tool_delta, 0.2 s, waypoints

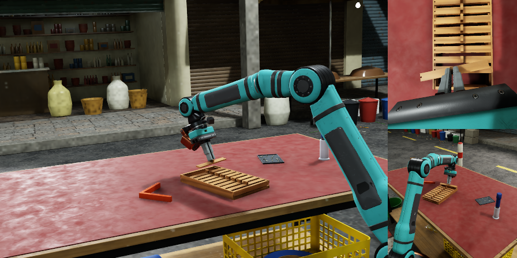R 46 444 1718, 31 91 -29, -64 -3 -77, 7. Base. Camera 532, -1 19 98, 100 5 0

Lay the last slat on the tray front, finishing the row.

R463517500489517517493 B500499500
